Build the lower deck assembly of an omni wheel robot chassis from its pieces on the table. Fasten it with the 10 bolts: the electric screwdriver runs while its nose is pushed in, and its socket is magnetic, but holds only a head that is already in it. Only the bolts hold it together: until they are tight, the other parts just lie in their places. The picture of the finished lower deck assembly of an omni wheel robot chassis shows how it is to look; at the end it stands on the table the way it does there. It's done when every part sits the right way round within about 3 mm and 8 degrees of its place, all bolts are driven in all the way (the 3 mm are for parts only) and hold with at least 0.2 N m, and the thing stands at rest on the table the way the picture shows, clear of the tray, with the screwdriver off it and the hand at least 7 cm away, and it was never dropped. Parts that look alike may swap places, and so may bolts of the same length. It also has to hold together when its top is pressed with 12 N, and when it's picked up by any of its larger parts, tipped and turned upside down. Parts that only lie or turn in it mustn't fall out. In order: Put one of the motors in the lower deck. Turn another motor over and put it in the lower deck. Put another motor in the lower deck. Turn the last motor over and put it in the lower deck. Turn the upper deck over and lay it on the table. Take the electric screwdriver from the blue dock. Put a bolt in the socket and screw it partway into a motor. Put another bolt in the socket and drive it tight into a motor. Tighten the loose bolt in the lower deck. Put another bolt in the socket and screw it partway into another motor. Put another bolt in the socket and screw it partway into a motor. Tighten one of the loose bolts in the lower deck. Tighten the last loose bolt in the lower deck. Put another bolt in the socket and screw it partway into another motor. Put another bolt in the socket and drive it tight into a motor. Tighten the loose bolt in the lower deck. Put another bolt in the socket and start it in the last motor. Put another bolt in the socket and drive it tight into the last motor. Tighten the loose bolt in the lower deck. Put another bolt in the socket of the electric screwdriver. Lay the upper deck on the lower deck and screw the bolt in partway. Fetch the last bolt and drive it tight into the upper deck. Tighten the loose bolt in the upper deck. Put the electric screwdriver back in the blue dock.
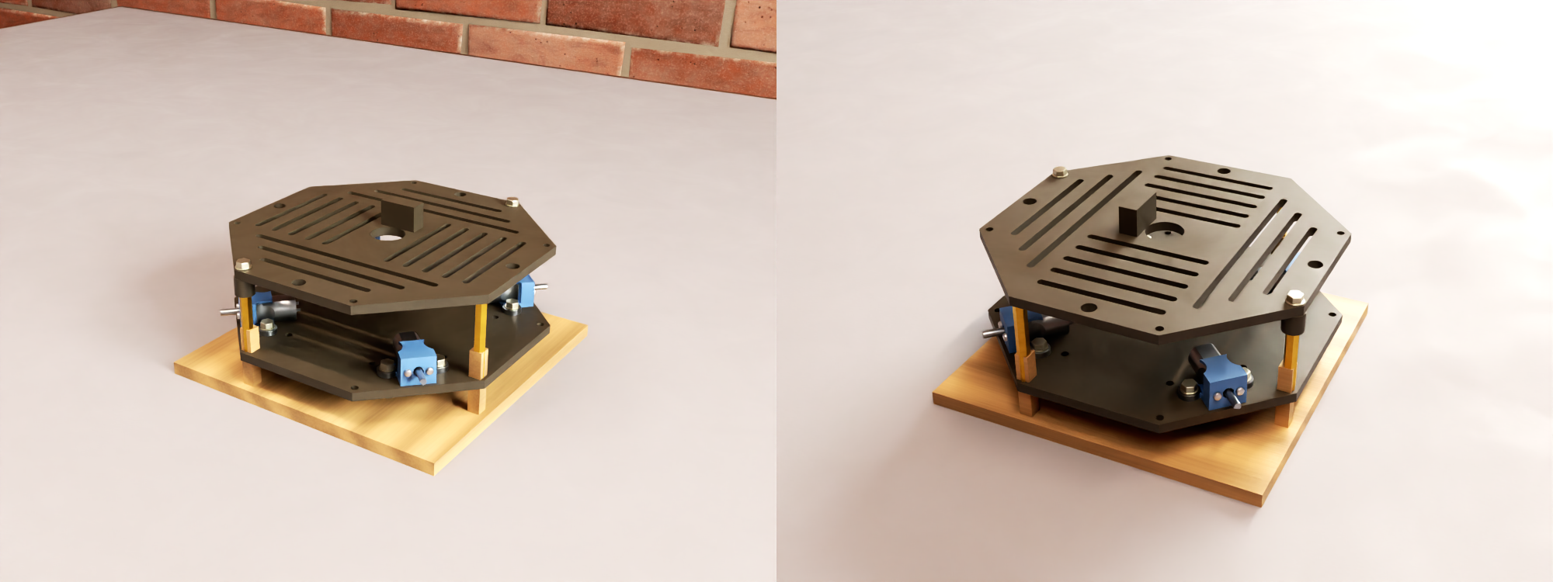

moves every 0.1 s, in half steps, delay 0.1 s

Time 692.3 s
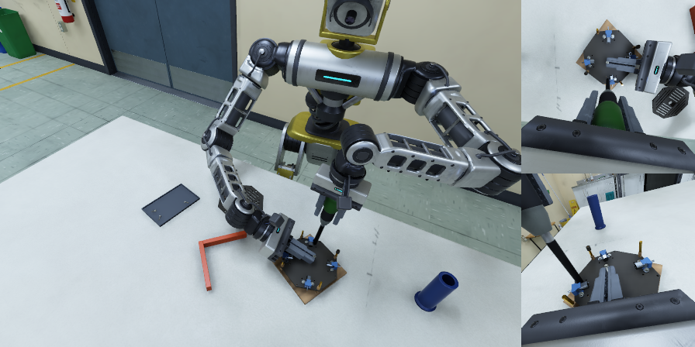C543 R542656339586537465462499407002e473631427 L547629351492600500413493548036e622587350

hold
hold
hold
hold
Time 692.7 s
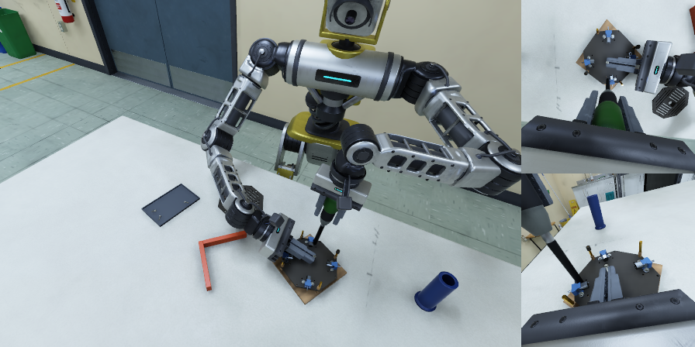C543 R542656339586537465462499407002e473631427 L547629351492600500413493548036e622587350

hold
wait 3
L500510500
hold
hold
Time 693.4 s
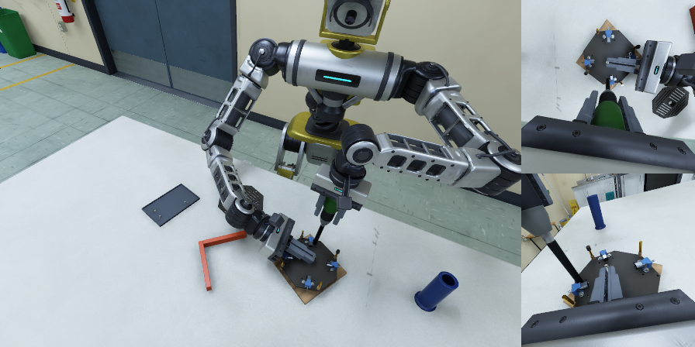C543 R542656339586537465462499407002e473631427 L547629351492600500413493548036e622587350

L502504501
L502498501
L500496500
L500500500
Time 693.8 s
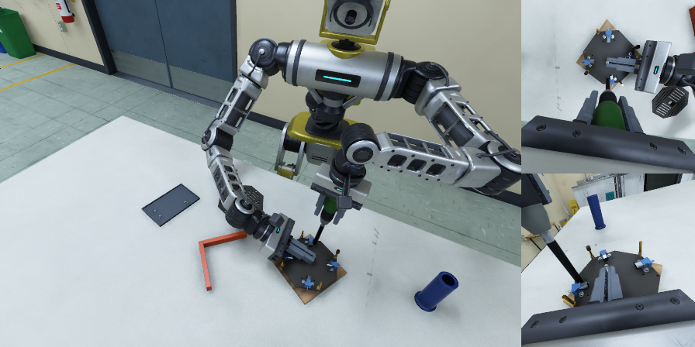C543 R542656339586537465462499407002e473631427 L547628351492600500413493548036e622586350

hold
hold
Le498516503
hold
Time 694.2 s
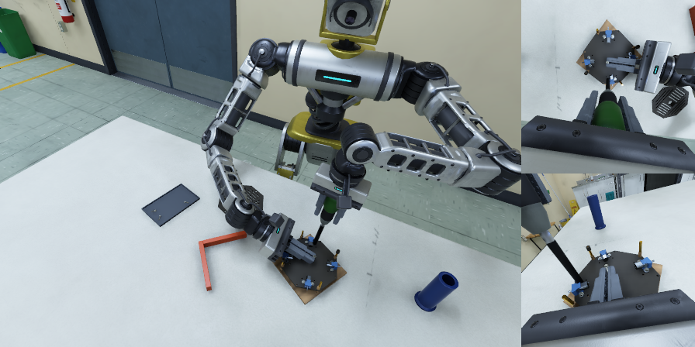C543 R542656339586537465462500407002e473631427 L547628351492600500413493548036e622586350

hold
hold
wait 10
R499512502 L502498501
R496516502 L503494499
